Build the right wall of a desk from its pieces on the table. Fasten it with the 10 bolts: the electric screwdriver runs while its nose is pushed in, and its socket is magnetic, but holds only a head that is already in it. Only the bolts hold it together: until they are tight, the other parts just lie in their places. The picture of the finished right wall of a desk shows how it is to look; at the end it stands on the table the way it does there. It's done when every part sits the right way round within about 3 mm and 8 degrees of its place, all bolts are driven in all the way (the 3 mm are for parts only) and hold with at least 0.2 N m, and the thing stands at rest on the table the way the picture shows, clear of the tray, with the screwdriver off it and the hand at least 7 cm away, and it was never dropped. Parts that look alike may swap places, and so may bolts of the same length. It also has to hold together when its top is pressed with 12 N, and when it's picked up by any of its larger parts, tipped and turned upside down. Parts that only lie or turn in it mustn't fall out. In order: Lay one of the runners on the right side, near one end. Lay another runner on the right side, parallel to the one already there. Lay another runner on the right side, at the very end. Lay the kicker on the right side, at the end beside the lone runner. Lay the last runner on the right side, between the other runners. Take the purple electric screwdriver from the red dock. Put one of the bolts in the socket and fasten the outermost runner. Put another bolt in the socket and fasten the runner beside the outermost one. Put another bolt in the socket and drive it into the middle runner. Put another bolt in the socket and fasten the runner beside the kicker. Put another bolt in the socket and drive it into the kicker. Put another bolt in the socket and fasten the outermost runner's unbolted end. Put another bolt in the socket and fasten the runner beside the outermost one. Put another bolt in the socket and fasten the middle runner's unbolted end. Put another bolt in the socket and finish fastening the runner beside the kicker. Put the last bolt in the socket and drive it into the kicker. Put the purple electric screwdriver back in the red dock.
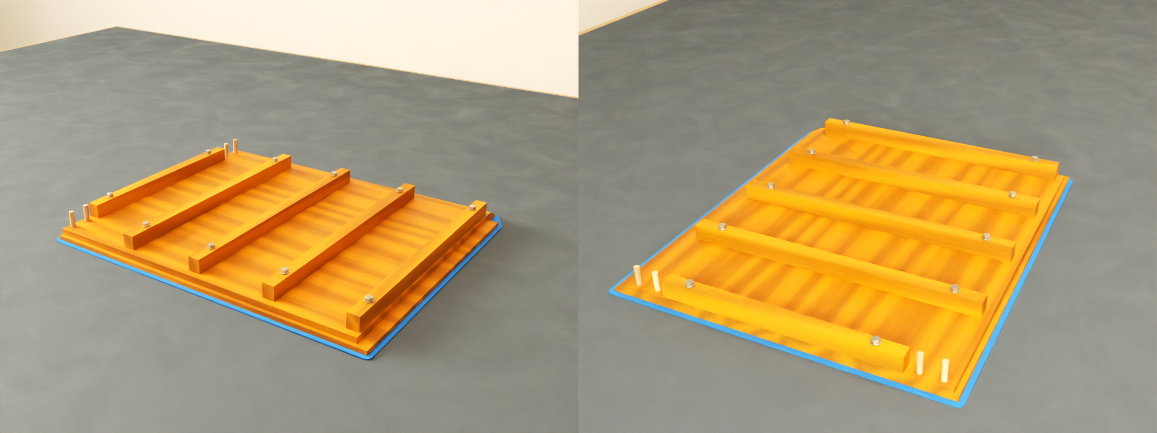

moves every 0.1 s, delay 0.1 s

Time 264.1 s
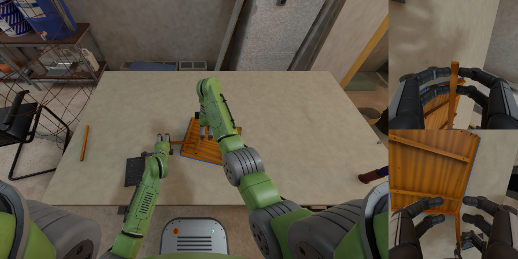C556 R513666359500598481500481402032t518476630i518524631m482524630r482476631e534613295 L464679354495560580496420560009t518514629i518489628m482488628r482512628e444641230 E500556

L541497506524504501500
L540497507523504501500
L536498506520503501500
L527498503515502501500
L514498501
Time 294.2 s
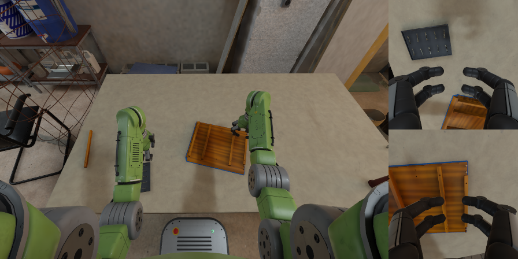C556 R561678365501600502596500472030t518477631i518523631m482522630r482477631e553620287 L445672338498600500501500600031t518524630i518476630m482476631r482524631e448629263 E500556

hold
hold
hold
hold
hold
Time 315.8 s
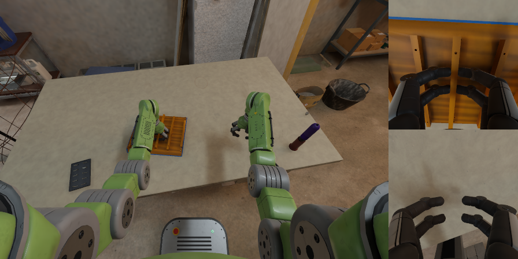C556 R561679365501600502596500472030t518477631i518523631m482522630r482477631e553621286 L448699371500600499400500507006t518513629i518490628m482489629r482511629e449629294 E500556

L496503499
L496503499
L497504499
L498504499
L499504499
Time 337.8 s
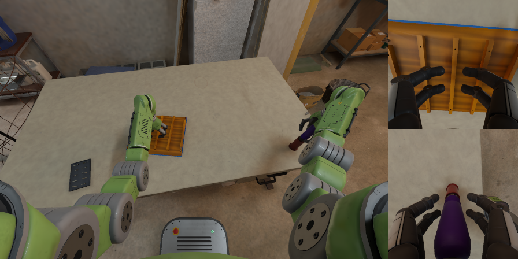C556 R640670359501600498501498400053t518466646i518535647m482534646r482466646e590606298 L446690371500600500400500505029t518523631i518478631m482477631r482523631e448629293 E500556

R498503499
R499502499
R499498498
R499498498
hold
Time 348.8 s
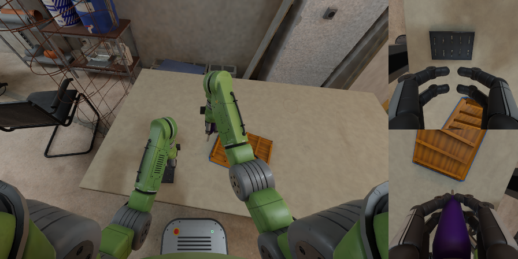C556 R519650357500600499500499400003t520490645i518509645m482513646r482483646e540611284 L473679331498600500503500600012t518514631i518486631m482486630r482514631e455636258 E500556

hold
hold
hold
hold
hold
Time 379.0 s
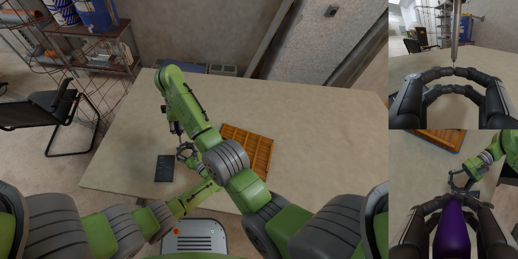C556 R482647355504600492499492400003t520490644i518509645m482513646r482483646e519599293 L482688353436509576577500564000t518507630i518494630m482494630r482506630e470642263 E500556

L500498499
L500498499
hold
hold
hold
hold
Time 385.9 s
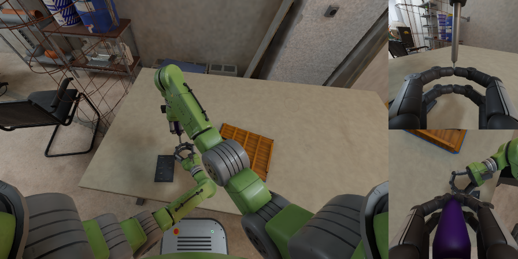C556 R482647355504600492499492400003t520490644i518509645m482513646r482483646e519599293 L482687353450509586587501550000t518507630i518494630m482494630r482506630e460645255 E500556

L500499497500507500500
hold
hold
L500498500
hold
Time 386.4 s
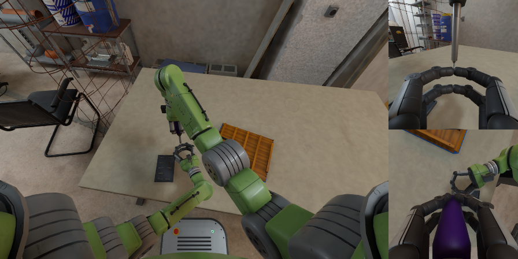C556 R482647355504600492499492400003t520490644i518509645m482513646r482483646e519599293 L482687353457509590590501543000t518507630i518494630m482494630r482506630e457645252 E500556

hold
hold
hold
hold
hold
hold
hold
Lt500497498
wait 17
L501500499i500504498
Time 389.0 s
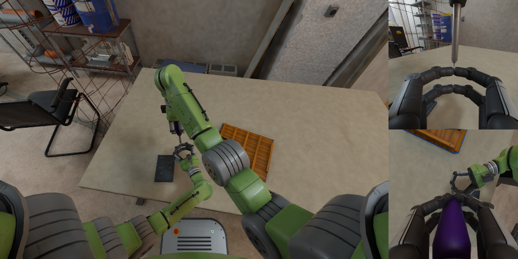C556 R482647355504600492499492400003t520490644i518509645m482513646r482483646e519599293 L482687353457509590590501543000t518507630i518494630m482494630r482506630e456645252 E500556

hold
L501500498
L501499499
L501498499
hold
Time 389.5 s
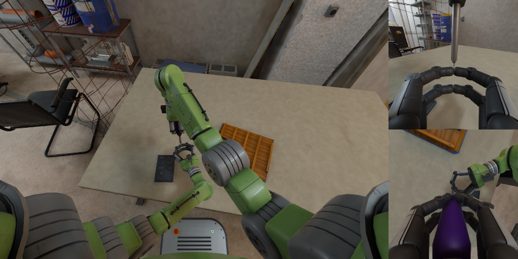C556 R482647355504600492499492400003t520490644i518509645m482513646r482483646e519599293 L482687353457509590590501543000t518507630i518494630m482494630r482506630e456645252 E500556

hold
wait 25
L500500499501501500500
L500500499501505500500
L500500498500509500500
L500499498500510500500
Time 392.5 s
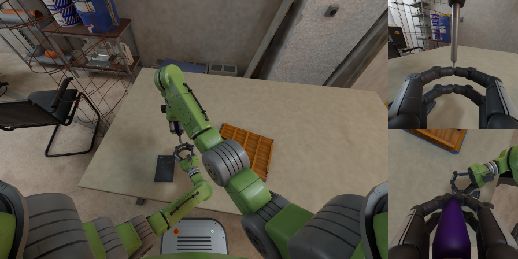C556 R482647355504600492499492400003t520490644i518509645m482513646r482483646e519599293 L482687353459508591591501541000t518507630i518494630m482494630r482506630e455645251 E500556

L499499498500509500500
L499499499500506500500
hold
L500498499
hold
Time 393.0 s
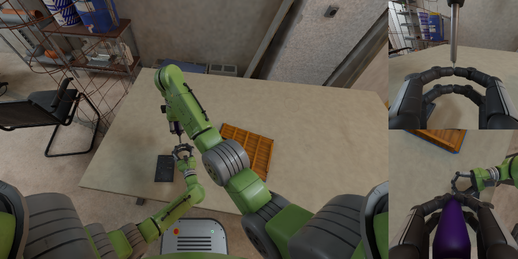C556 R482647355504600492499493400003t520490644i518509645m482513646r482483646e519599293 L483687353471509595596501529000t518507630i518494630m482494630r482506630e450646246 E500556

L500498499
hold
hold
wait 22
L501500499
L501500499500503500500
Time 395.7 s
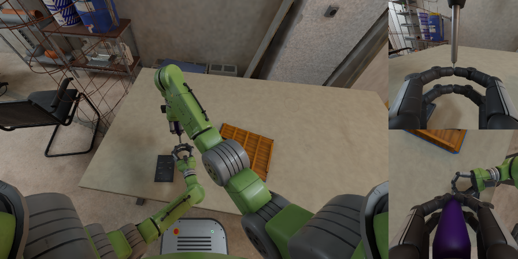C556 R482647355504600493499493400003t520490644i518509645m482513646r482483646e519599293 L482686353471509595596501529000t518507630i518494630m482494630r482506630e449646246 E500556

L500500499500507500500
L499500499500509500500
L499500498501510500500
L500499498501507500500
L500499498500503500500
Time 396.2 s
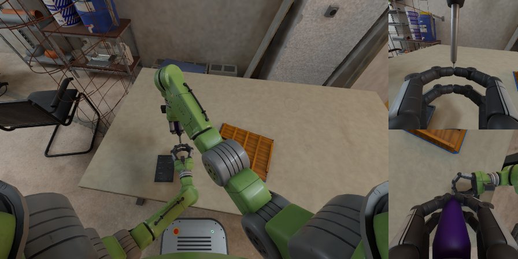C556 R482647355504600492499492400003t520490644i518509645m482513646r482483646e519599293 L483687353483509598599501517000t518507630i518494630m482494630r482506630e446645242 E500556

hold
L501498500
hold
L500498499
hold
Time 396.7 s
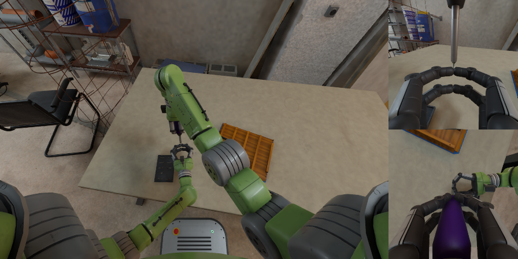C556 R482647355504600493499493400003t520490644i518509645m482513646r482483646e519599293 L483686353484509598599500516000t518507630i518494630m482494630r482506630e444645241 E500556

hold
hold
hold
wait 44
R501497499 L501500499
R500496499 L501501499
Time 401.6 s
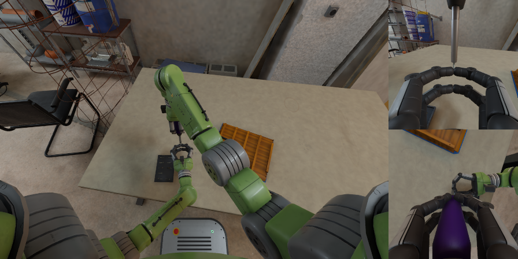C556 R482647355504600492499492400003t520490644i518509645m482513646r482483646e519599293 L483686353484509598599500516000t518507630i518494630m482494630r482506630e444645241 E500556

R500494499 L501502498
R500492499 L501503498
R501490499 L501504498
R501489499 L500505498i500504498m500505498r500495498
R510490499 L494504499496498499500t500499499i500503498m500504498r500496498
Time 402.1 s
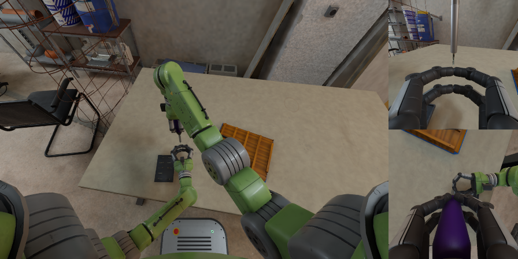C556 R482644355505600493499493400003t520490644i518509645m482513646r482483646e519598293 L483688352485509598599500516000t518506630i518495630m482494630r482506630e445645241 E500556

R523491498 L487501500490494498500t500501500i500501499m500501499r500499499
R537495496e520496490 L482498499485491495500t500506500i500493500m500494500r500506500
R545499494 L480498496481491493500t500502501i500497501m500498500r500502500e495495491
R549509493501500500500e526509483 L482498493480491489500t500506501i500492501m500494501r500506501
R549521493502500500500 L488499490479492486500m500495501e497500491
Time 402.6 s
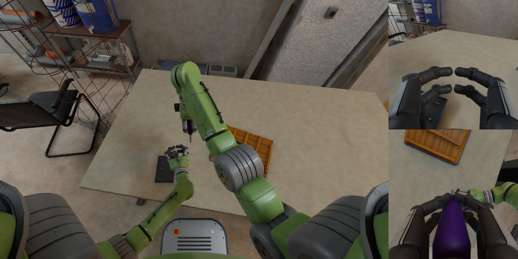C556 R498643354504600493499493400003t520490644i518509645m482513646r482483646e527597289 L474691352475533591596498527002t518509630i518491630m482491630r482509630e443644239 E500556

R546525494503500501500e524520480 L495497488480492483500r500504500
R544531492 L498503484479492481500m500498500e501500496
R539526493502500501500 L501500485480491480500
R536527492502500500500 L501502484480491481500
R527520495 L501499485480490482500
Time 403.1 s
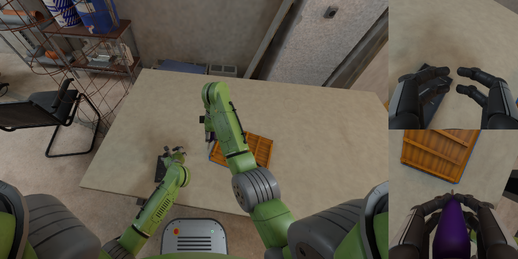C556 R520658350502600497500497400002t520490644i518509645m482513646r482483646e539610278 L471693345480570569587481545011t518514631i518486631m482486631r482513630e443643236 E500556

R517516497 L500500484479489483500
R508509499 L500500485478488484500
R503503499500500500500 L499501485477487486500
L499502484477487487500e511494523
L499502484477486488500
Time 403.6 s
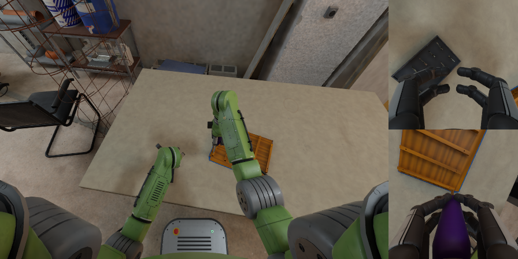C556 R527665350502600498500498400002t520490644i518509645m482513646r482483646e542614275 L472694336493594534569480569011t518514631i518486631m482486631r482514630e447642241 E500556

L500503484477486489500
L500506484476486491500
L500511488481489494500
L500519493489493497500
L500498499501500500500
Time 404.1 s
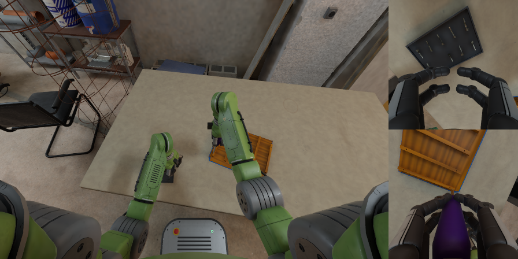C556 R527665350502600499500499400002t520490644i518509645m482513646r482483646e542615274 L472700328506600498550499586011t518514631i518486631m482486631r482514630e451641253 E500556

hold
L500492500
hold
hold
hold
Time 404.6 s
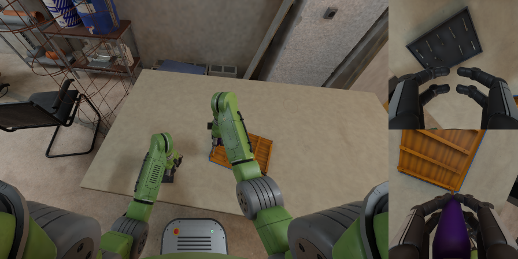C556 R527666350502600498500498400002t520490644i518509645m482513646r482483646e542615275 L472698329506600501551496586011t518514631i518486631m482486631r482514630e451641253 E500556

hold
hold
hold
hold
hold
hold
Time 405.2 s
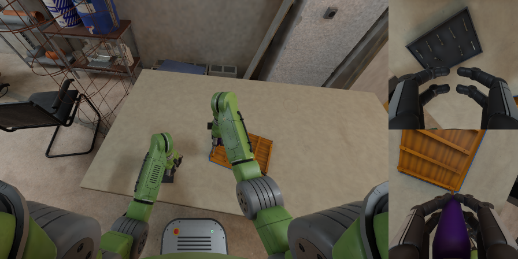C556 R527666350502600498500498400002t520490644i518509645m482513646r482483646e542615274 L472698329505600501551496586011t518514631i518486631m482486631r482514630e451641252 E500556

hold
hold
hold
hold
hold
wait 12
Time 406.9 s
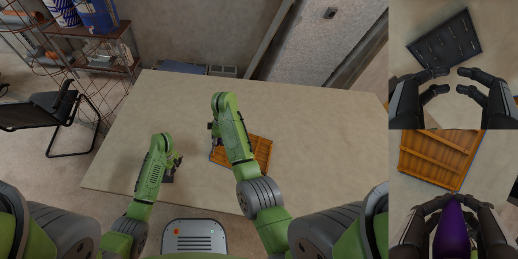C556 R527666350502600498500498400002t520490644i518509645m482513646r482483646e542615274 L472698329505600501551496586011t518514631i518486631m482486631r482514630e451641252 E500556

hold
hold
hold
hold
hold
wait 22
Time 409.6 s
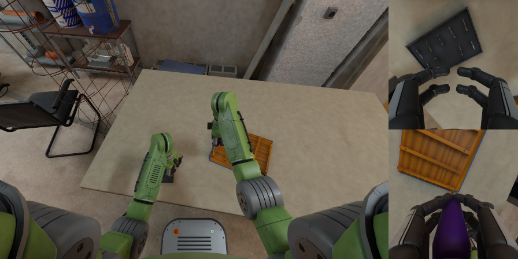C556 R527666350502600498500498400002t520490644i518509645m482513646r482483646e542615274 L472698329505600501551496586011t518514631i518486631m482486631r482514630e451641252 E500556

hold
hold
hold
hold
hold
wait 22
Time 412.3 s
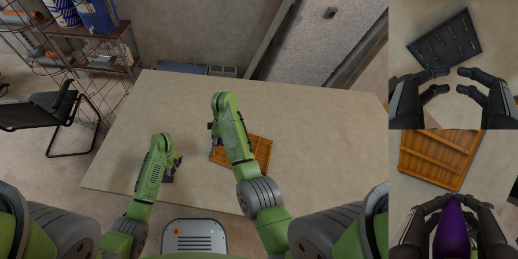C556 R527666350502600498500498400002t520490644i518509645m482513646r482483646e542615274 L472698329505600501551496586011t518514631i518486631m482486631r482514630e451641252 E500556

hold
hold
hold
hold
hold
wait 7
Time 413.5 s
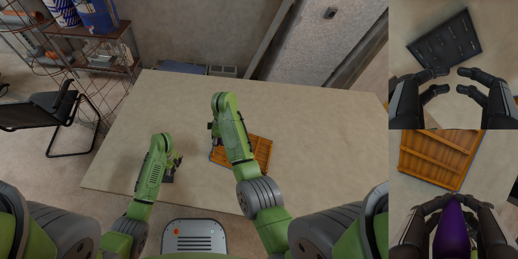C556 R527666350502600498500498400002t520490644i518509645m482513646r482483646e542615274 L472698329505600501551496586011t518514631i518486631m482486631r482514630e451641252 E500556

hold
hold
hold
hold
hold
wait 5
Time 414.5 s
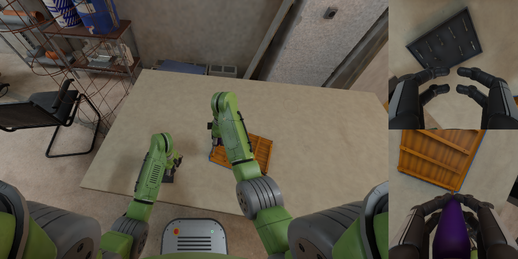C556 R527666350502600498500498400002t520490644i518509645m482513646r482483646e542615274 L472698329505600501551496586011t518514631i518486631m482486631r482514630e451641252 E500556

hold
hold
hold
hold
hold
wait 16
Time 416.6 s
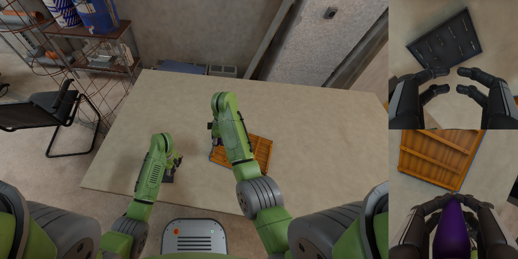C556 R527666350502600498500498400002t520490644i518509645m482513646r482483646e542615274 L472698329505600501551496586011t518514631i518486631m482486631r482514630e451641252 E500556

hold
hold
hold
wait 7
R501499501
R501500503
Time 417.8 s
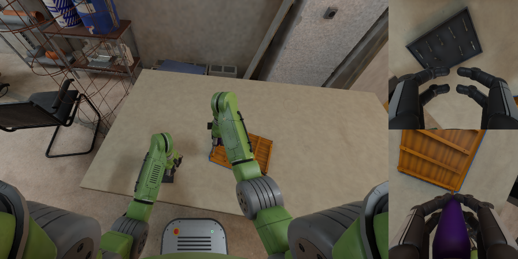C556 R527666350502600498500498400002t520490644i518509645m482513646r482483646e542615274 L472698329505600501551496586011t518514631i518486631m482486631r482514630e451641252 E500556

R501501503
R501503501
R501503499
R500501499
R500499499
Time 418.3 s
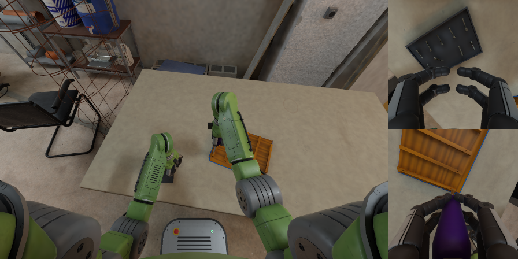C556 R527668351502600498500498400002t520490644i518509645m482513646r482483646e542616275 L472698329505600501551496586011t518514631i518486631m482486631r482514630e451641252 E500556

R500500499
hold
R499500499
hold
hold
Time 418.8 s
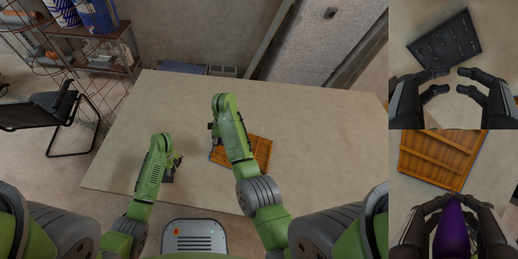C556 R527668351502600498500498400002t520491644i518509645m482513646r482483646e542616276 L472698329505600501551496586011t518514631i518486631m482486631r482514630e451641252 E500556

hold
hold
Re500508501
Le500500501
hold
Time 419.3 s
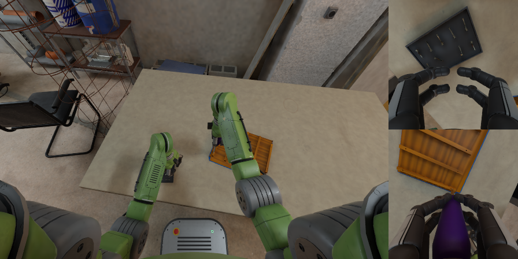C556 R527667351502600498500498400002t520491644i518509645m482513646r482483646e542615276 L472697329505600501551496586011t518514631i518486631m482486631r482514630e451641253 E500556

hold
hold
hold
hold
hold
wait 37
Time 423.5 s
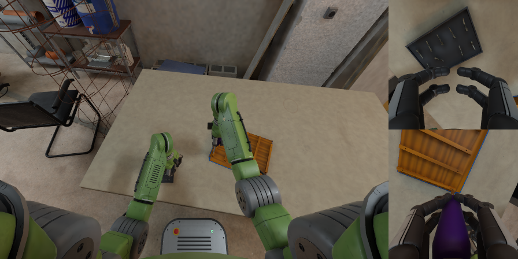C556 R527668351502600498500498400002t520491644i518509645m482513646r482483646e542617276 L472698329505600501551496586011t518514631i518486631m482486631r482514630e451641253 E500556

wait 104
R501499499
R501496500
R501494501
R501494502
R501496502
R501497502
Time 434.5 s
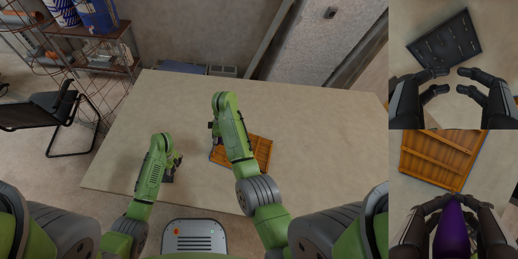C556 R528667351502600498500498400002t520491644i518509645m482513646r482483646e542616276 L472698329505600501551496586011t518514631i518486631m482486631r482514630e451641252 E500556

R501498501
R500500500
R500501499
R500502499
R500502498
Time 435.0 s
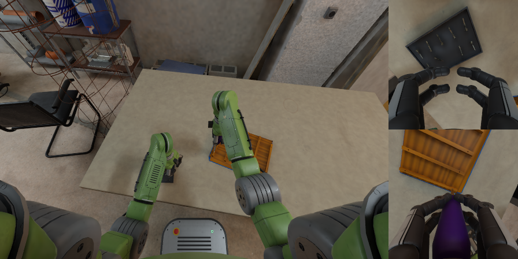C556 R528667352502600498500498400002t520491644i518509645m482513646r482483646e542616277 L472698329505600501551496586011t518514631i518486631m482486631r482514630e451641252 E500556

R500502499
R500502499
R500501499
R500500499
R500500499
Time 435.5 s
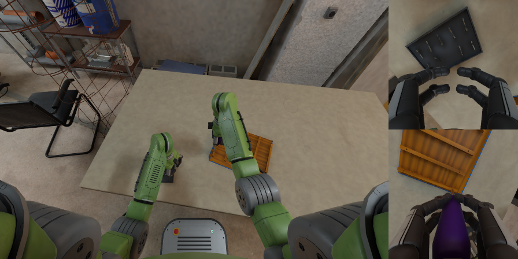C556 R528669352502600498500498400002t520491644i518509645m482513646r482483646e542617277 L472698329505600501551496586011t518514631i518486631m482486631r482514630e451641252 E500556

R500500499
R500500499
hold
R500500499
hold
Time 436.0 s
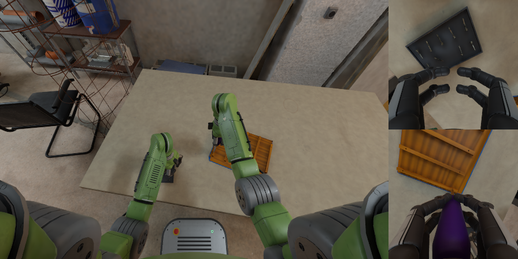C556 R528670352502600498500498400002t520491644i518509645m482513646r482483646e542618277 L472698329505600501551496586011t518514631i518486631m482486631r482514630e451641252 E500556

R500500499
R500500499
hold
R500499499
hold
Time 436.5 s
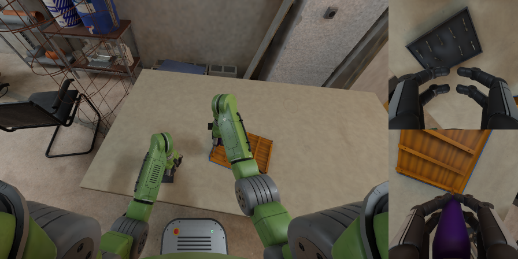C556 R528671352502600498500498400002t520491644i518509645m482513646r482483646e542618277 L472698329505600501551496586011t518514631i518486631m482486631r482514630e451641252 E500556

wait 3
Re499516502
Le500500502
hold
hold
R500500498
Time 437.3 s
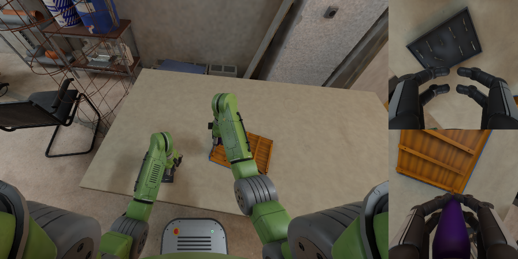C556 R528671353502600498500498400002t520491644i518509645m482513646r482483646e542620277 L472697329505600501551496586011t518514631i518486631m482486631r482514630e451641252 E500556

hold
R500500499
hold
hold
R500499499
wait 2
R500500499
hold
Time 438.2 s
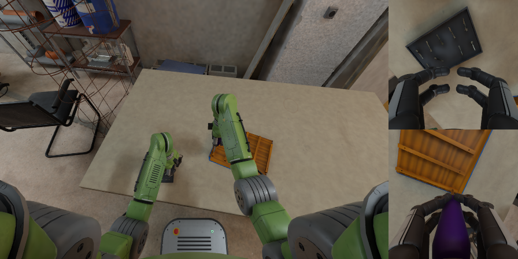C556 R528671353502600498500498400002t520491644i518509645m482513646r482483646e542621277 L472698329505600501551496586011t518514631i518486631m482486631r482514630e451641252 E500556

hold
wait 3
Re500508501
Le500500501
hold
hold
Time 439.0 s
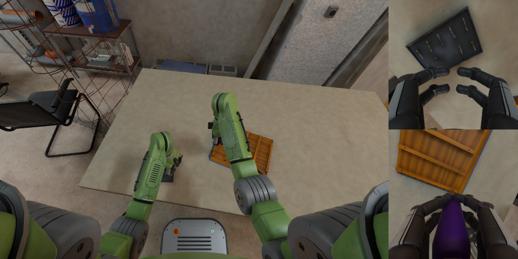C556 R528670353502600498500498400002t520491644i518509645m482513646r482483646e542622278 L472697329505600501551496586011t518514631i518486631m482486631r482514630e451641253 E500556

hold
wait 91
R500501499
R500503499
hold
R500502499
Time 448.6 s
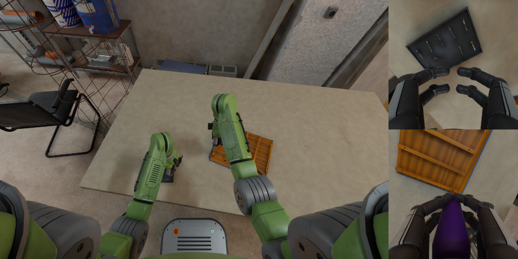C556 R528671353502600498500498400002t520491644i518509645m482513646r482483646e542622278 L472697329505600501551496586011t518514631i518486631m482486631r482514630e451640253 E500556

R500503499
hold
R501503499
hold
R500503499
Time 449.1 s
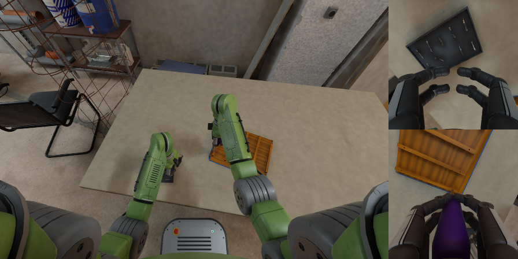C556 R528671353502600498500498400002t520491644i518509645m482513645r482483646e542622278 L472697329505600501551496586011t518514631i518486631m482486631r482514630e451640253 E500556

R500503499
R500504498
hold
hold
hold
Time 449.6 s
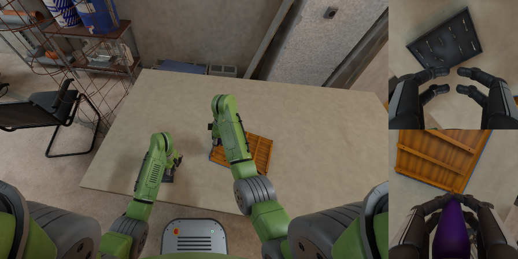C556 R528672353502600498500498400002t520491644i518509645m482513645r482483646e542622278 L472697329505600501551496586011t518514631i518486631m482486631r482514630e451640253 E500556

hold
R501504499
hold
hold
hold
